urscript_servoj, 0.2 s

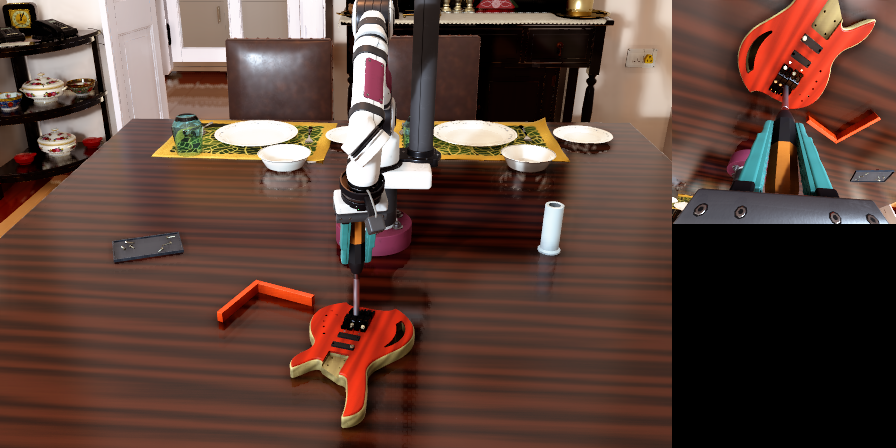R joints 2 36 89 -30 89 143, 368 -28 911, -33 -6 -94, 20 -98 0, 28. Camera 1430 4 1467, -90 -6 -42, -6 100 -1
servoj([0.0279, 0.6318, 1.5456, -0.5321, 1.5501, 2.4901])
rq_move(167)

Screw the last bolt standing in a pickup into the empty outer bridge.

servoj([0.0261, 0.6242, 1.5471, -0.5367, 1.5562, 2.4803])
rq_move(200)
